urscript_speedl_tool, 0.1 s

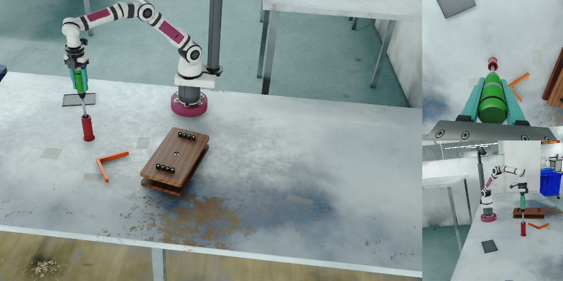R -469 938 1513, 0 100 -1, 96 0 -27, 33. Camera 1191, 2 62 79, 100 -4 0

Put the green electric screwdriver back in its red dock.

speedl(in_tool([-0.008, 0.007, 0.140, 0.00, 0.00, 0.00]), a=5)
rq_move(255)
